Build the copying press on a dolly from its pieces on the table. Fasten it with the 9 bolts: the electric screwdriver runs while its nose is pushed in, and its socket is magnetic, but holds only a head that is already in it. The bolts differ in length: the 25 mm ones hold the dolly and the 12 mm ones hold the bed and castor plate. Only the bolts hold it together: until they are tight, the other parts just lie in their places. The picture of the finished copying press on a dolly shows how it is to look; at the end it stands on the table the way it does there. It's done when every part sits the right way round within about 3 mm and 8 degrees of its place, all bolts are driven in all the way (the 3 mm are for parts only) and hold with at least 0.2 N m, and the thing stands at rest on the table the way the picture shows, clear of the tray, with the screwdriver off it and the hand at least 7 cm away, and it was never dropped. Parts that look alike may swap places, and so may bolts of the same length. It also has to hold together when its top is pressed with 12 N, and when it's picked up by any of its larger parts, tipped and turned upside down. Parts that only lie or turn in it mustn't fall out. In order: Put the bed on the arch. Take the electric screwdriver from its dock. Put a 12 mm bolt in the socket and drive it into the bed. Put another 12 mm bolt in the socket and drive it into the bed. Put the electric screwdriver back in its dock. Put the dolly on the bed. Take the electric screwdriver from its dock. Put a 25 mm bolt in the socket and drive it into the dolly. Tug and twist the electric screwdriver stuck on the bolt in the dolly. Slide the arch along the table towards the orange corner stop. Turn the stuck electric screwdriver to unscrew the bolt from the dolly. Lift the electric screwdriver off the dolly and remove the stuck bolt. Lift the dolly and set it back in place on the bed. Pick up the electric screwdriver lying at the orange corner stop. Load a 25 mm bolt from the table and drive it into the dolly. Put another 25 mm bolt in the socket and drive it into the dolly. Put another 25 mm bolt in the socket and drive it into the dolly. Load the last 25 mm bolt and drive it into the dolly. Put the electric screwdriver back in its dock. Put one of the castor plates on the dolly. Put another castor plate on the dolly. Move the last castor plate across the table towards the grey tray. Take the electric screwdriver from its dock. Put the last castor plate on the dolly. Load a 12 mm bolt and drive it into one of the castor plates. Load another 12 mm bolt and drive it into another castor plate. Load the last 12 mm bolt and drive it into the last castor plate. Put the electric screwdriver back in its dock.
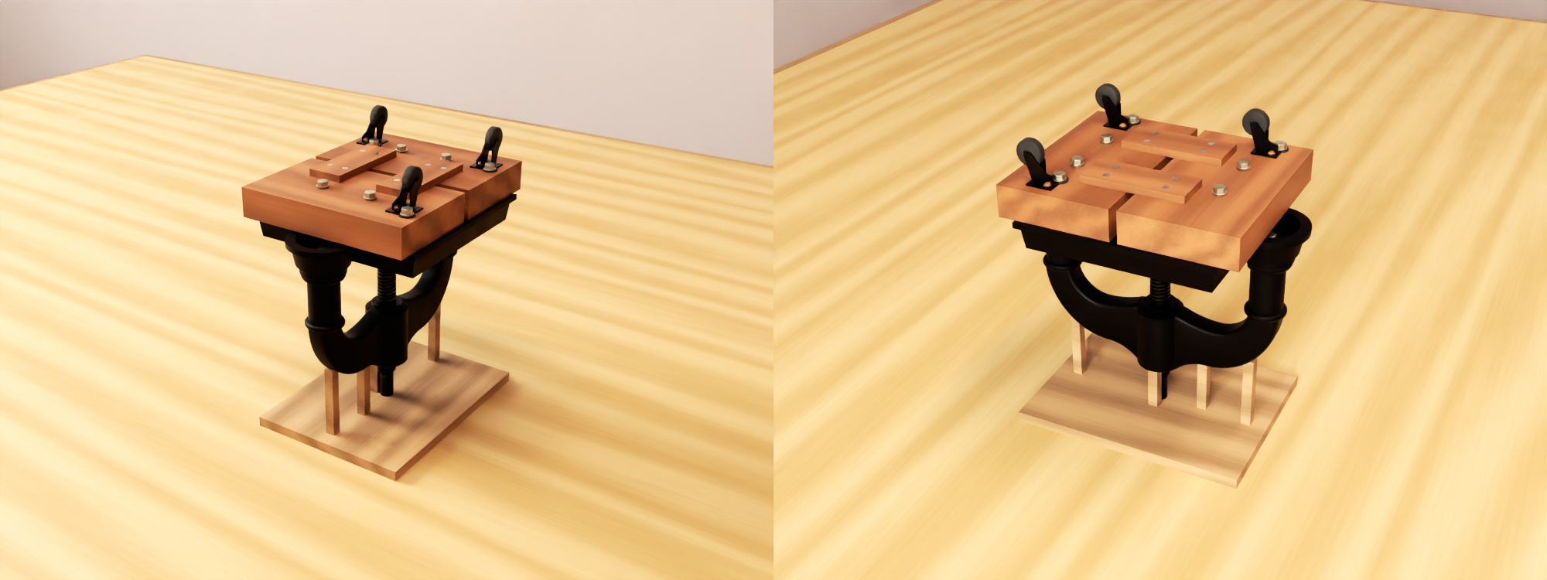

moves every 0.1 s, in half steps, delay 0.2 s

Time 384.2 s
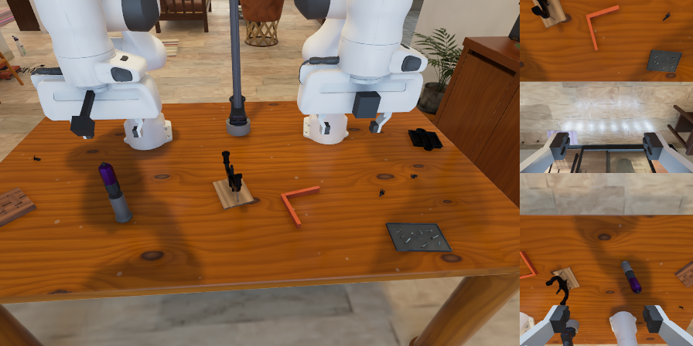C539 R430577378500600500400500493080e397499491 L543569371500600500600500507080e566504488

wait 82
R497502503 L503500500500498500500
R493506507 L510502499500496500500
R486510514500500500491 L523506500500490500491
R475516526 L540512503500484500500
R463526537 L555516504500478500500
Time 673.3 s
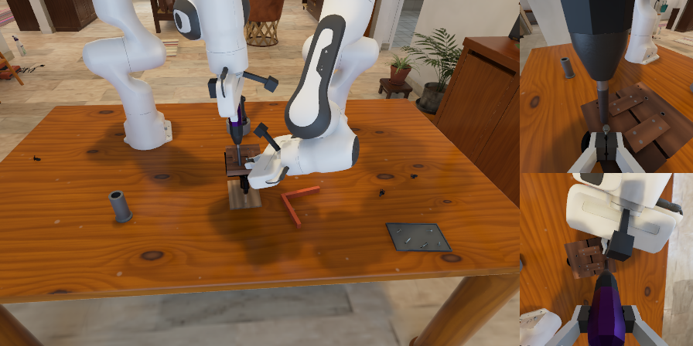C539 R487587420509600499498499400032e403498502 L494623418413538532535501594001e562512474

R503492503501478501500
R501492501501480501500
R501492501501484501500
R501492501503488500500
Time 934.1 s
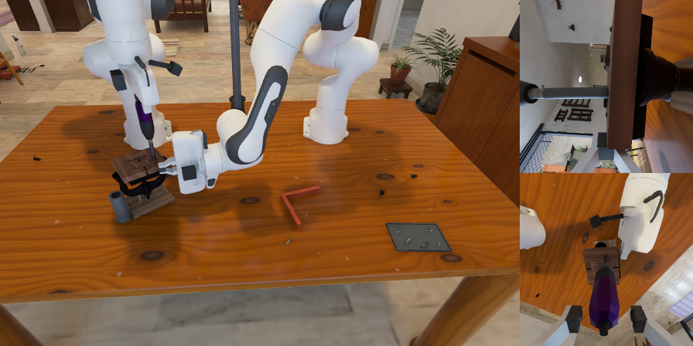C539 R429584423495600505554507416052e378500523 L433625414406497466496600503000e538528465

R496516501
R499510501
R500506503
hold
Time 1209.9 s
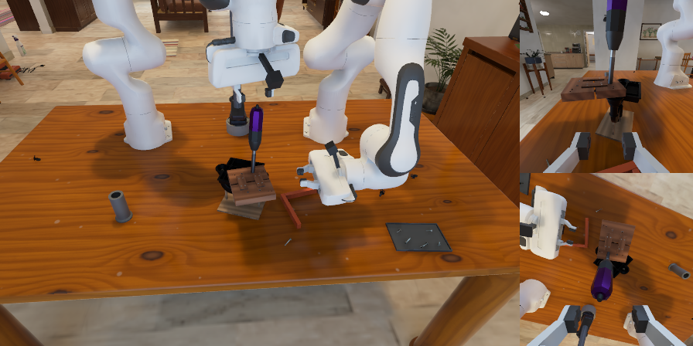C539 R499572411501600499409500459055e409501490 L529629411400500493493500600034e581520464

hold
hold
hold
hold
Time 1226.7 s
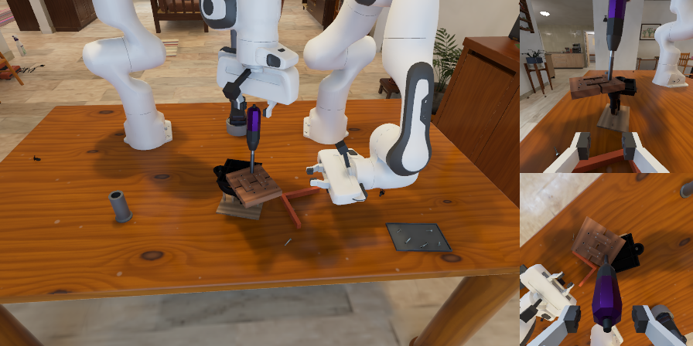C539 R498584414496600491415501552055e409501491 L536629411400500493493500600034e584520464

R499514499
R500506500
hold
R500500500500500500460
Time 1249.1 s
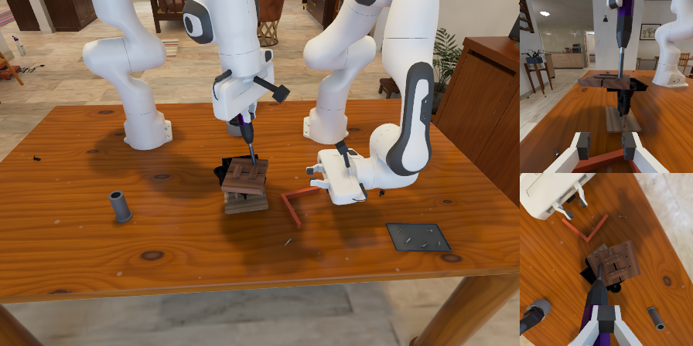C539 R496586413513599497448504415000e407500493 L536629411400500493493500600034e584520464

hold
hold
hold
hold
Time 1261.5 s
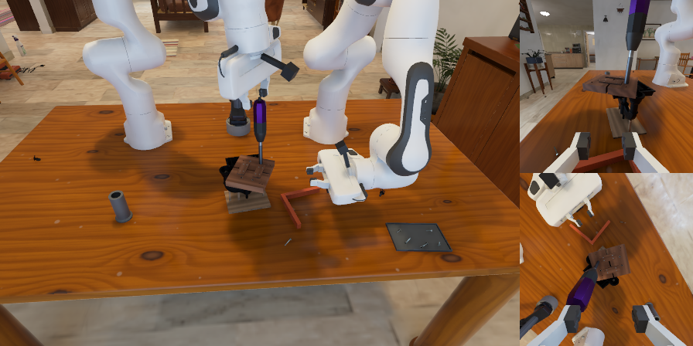C539 R500574413513599496448504415056e406500495 L536629411400500493493500600034e584520464

hold
hold
hold
hold
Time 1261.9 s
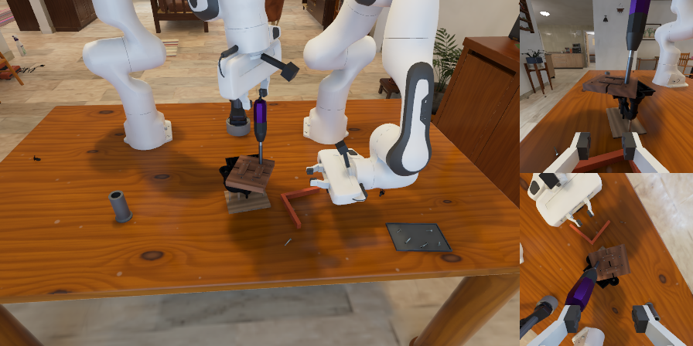C539 R500574413513599496448504415056e406500495 L536629411400500493493500600034e584520464

hold
hold
hold
hold
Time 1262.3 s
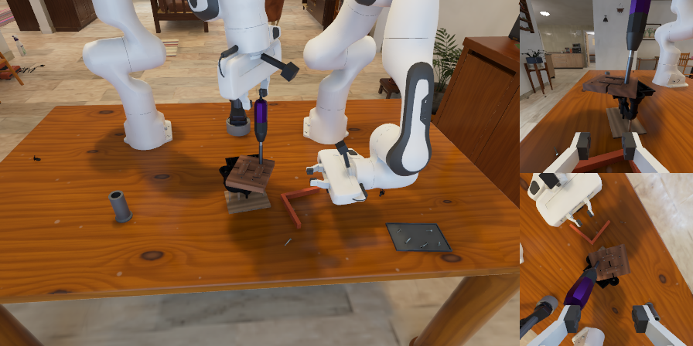C539 R500574413513599496448504415056e406500495 L536629411400500493493500600034e584520464

hold
hold
hold
hold
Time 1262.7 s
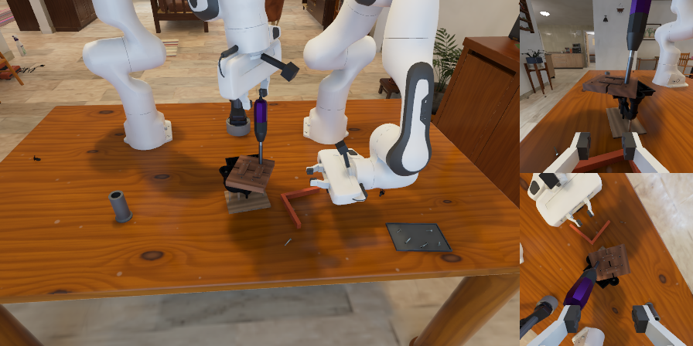C539 R500574413513599496448504415056e406500495 L536629411400500493493500600034e584520464

hold
hold
hold
hold
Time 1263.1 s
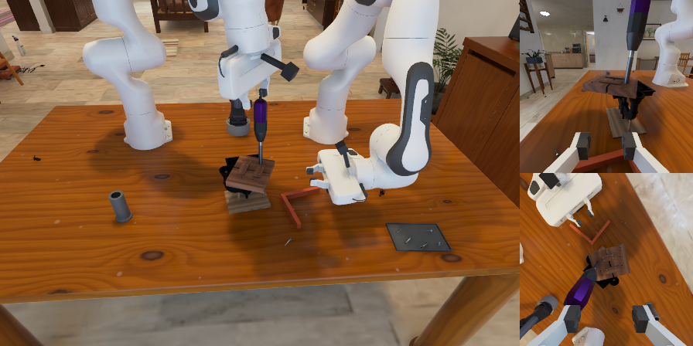C539 R500574413513599496448504415056e406500495 L536629411400500493493500600034e584520464

hold
hold
hold
hold
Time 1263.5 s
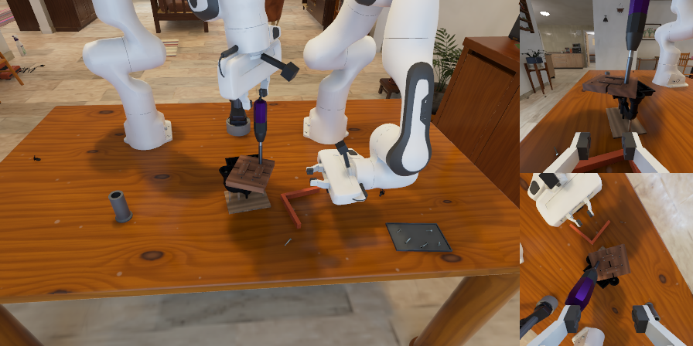C539 R500574413513599496448504415056e406500495 L536629411400500493493500600034e584520464

hold
hold
hold
hold
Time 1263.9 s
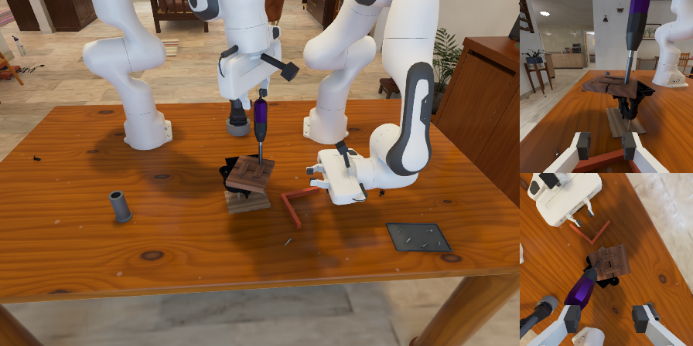C539 R500574413513599496448504415056e406500495 L536629411400500493493500600034e584520464

hold
hold
hold
hold
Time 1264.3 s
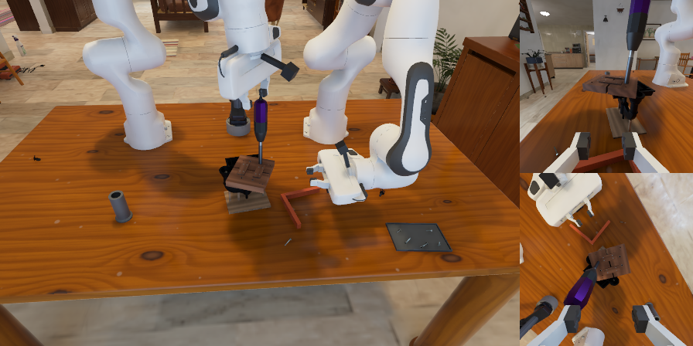C539 R500574413513599496448504415056e406500495 L536629411400500493493500600034e584520464

hold
hold
hold
hold
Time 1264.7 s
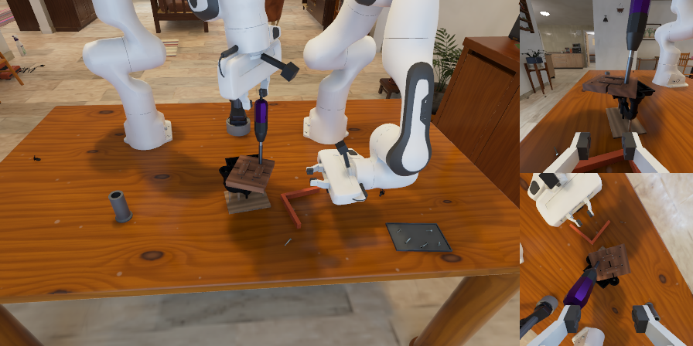C539 R500574413513599496448504415056e406500495 L536629411400500493493500600034e584520464

hold
hold
hold
hold
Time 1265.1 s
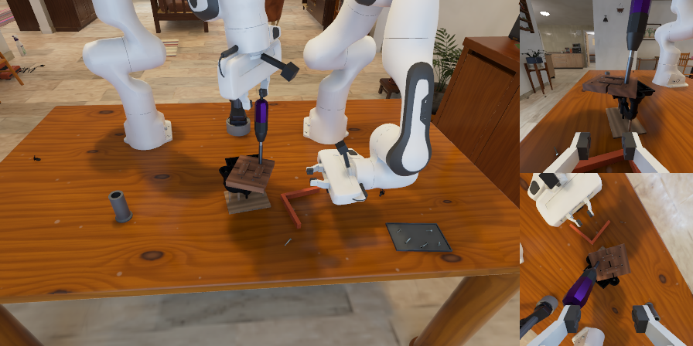C539 R500574413513599496448504415056e406500495 L536629411400500493493500600034e584520464

hold
hold
hold
hold
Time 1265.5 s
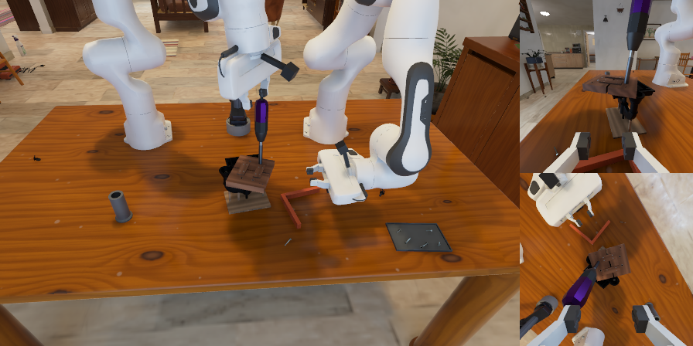C539 R500574413513599496448504415056e406500495 L536629411400500493493500600034e584520464

hold
hold
hold
hold
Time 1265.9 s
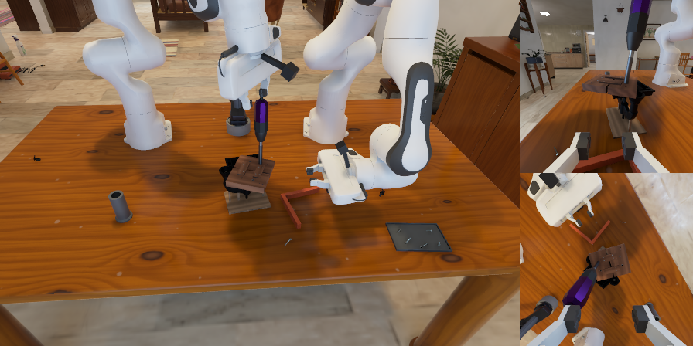C539 R500574413513599496448504415056e406500495 L536629411400500493493500600034e584520464

hold
hold
hold
hold
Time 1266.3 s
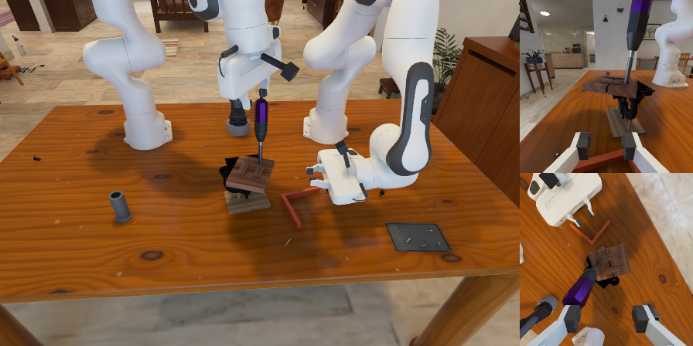C539 R500574413513599496448504415056e406500495 L536629411400500493493500600034e584520464

hold
hold
hold
hold
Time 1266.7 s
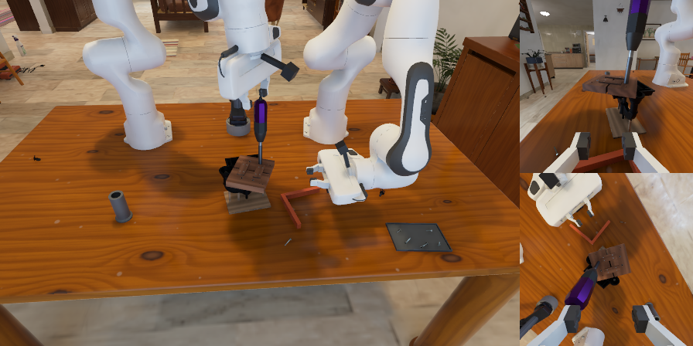C539 R500574413513599496448504415056e406500495 L536629411400500493493500600034e584520464

hold
hold
hold
hold
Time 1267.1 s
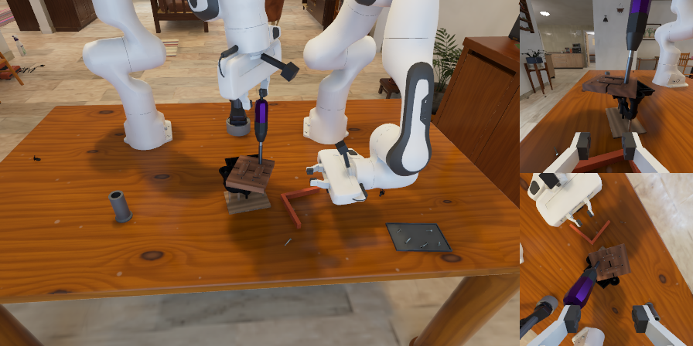C539 R500574413513599496448504415056e406500495 L536629411400500493493500600034e584520464

hold
hold
hold
hold
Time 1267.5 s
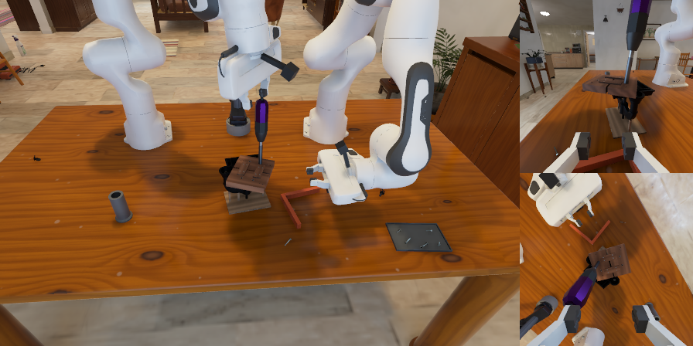C539 R500574413513599496448504415056e406500495 L536629411400500493493500600034e584520464

hold
hold
hold
hold
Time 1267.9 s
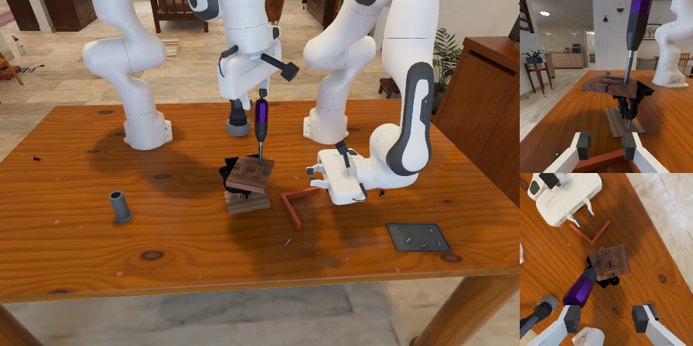C539 R500574413513599496448504415056e406500495 L536629411400500493493500600034e584520464

hold
hold
hold
hold
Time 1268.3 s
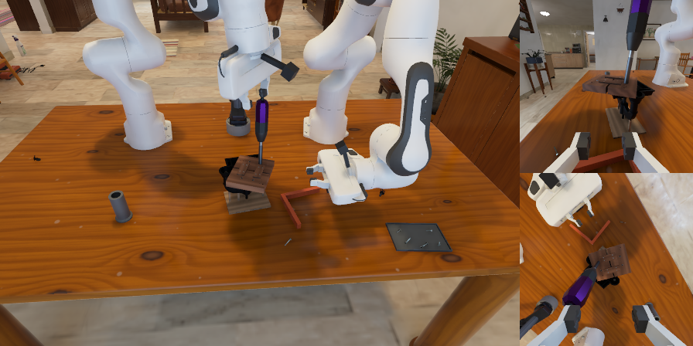C539 R500574413513599496448504415056e406500495 L536629411400500493493500600034e584520464

hold
hold
hold
hold
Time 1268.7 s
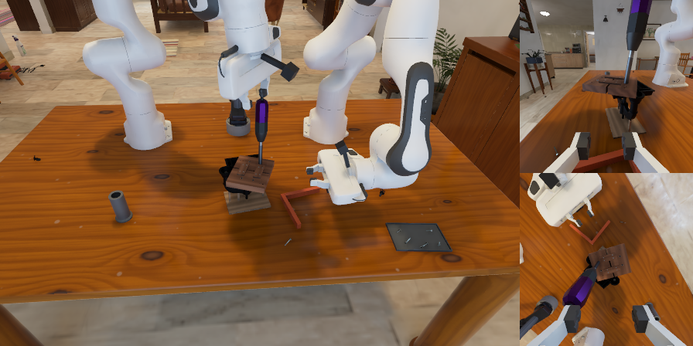C539 R500574413513599496448504415056e406500495 L536629411400500493493500600034e584520464

hold
hold
hold
hold
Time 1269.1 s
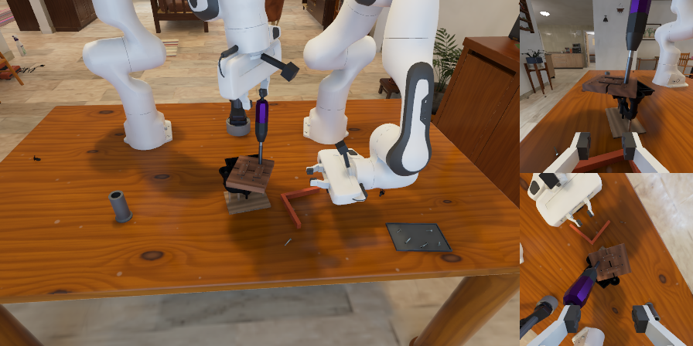C539 R500574413513599496448504415056e406500495 L536629411400500493493500600034e584520464

hold
hold
hold
hold
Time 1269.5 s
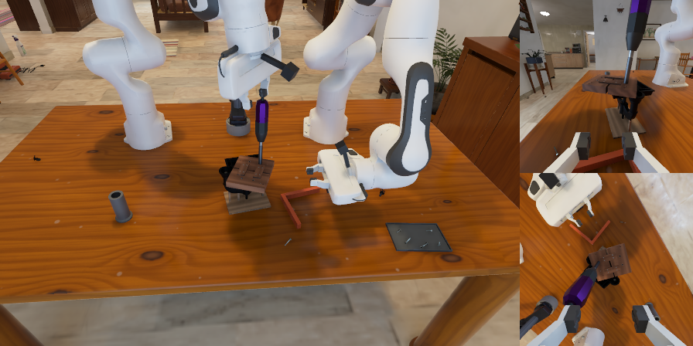C539 R500574413513599496448504415056e406500495 L536629411400500493493500600034e584520464

hold
hold
hold
hold
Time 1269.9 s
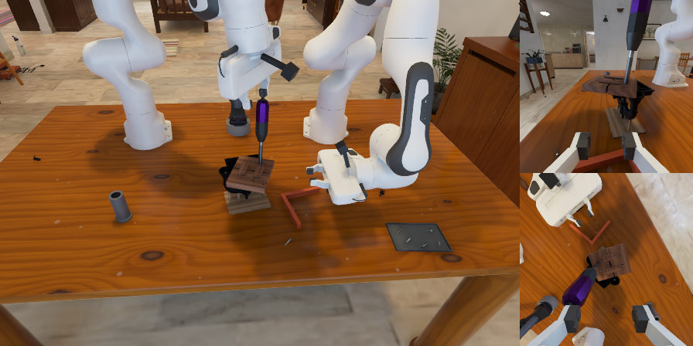C539 R500574413513599496448504415056e406500495 L536629411400500493493500600034e584520464

hold
hold
hold
hold
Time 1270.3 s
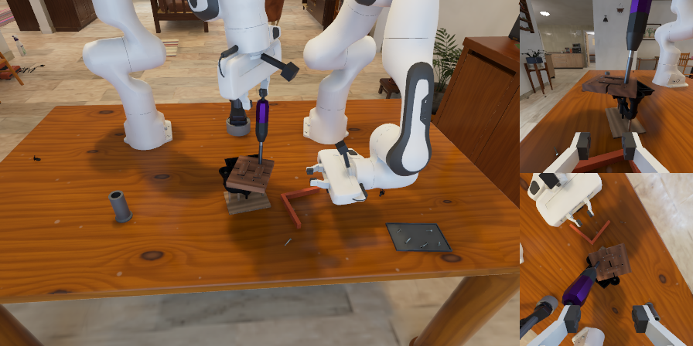C539 R500574413513599496448504415056e406500495 L536629411400500493493500600034e584520464

hold
hold
hold
hold
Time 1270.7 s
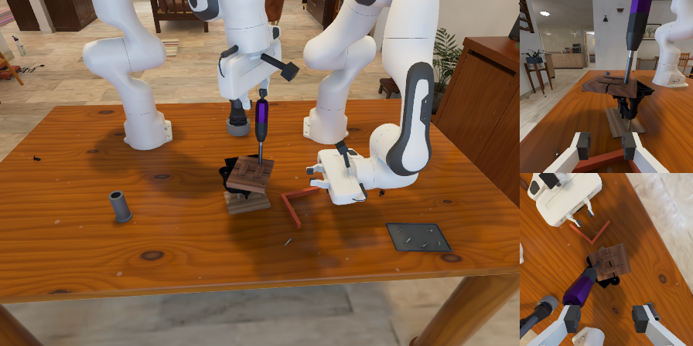C539 R500574413513599496448504415056e406500495 L536629411400500493493500600034e584520464

hold
hold
hold
hold
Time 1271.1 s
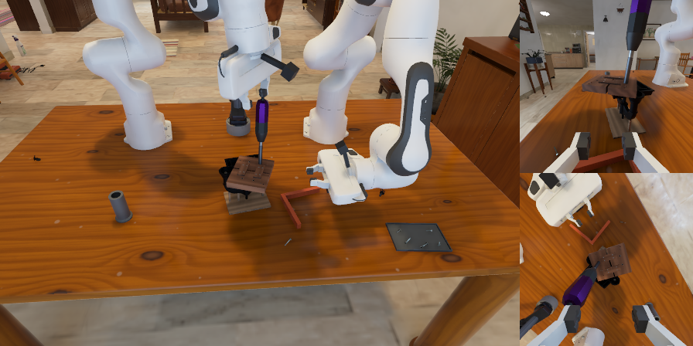C539 R500574413513599496448504415056e406500495 L536629411400500493493500600034e584520464

hold
hold
hold
hold
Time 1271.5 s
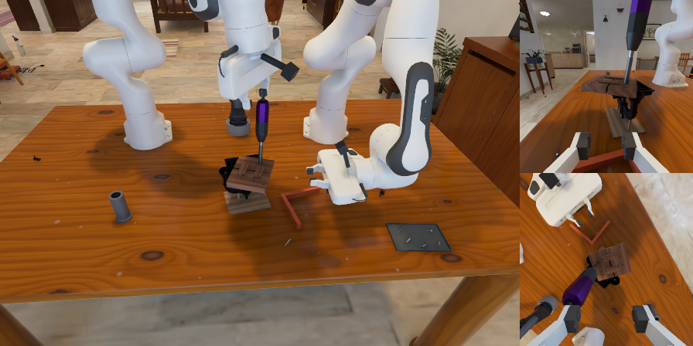C539 R500574413513599496448504415056e406500495 L536629411400500493493500600034e584520464

hold
hold
hold
L496500499
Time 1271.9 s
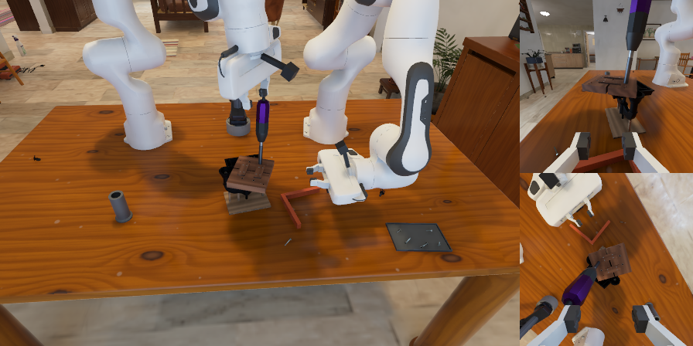C539 R500574413513599496448504415056e406500495 L536629411400500493493500600034e584520464

L490498496500500500466
L483498494
L476496493500502500500
L470496490
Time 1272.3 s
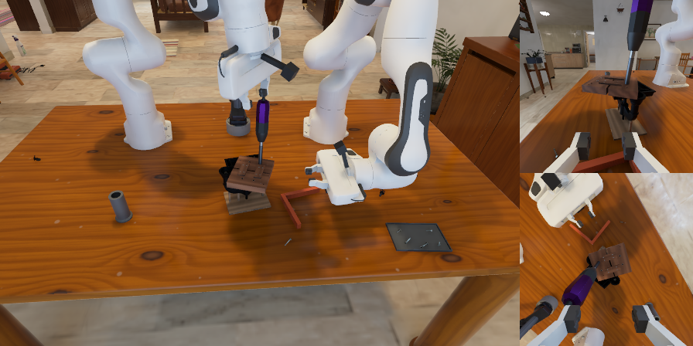C539 R500574413513599496448504415056e406500495 L534629411400500493493500600032e583520464

L466494489
L467496490
L467496490500502500500
L467496490
